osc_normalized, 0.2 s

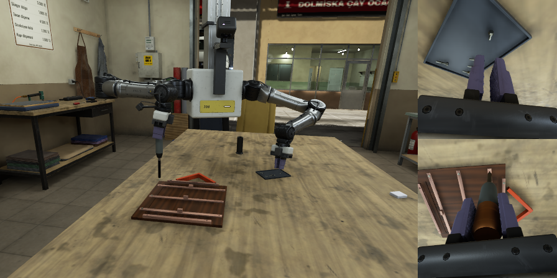R 420 -355 1000, -6 -19 -98, -96 28 0, 30. L 407 234 809, 15 -17 -97, 84 53 4, 13. Base. Camera 1402 -413 1235, -93 26 -25, 26 96 2

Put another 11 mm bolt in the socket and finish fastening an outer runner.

[-0.001, -0.002, -0.005, 0.000, 0.000, 0.000, 1.00, -0.029, 0.031, -0.028, -0.006, 0.030, 0.065, 0.73, 0.000, 0.000, 0.000]
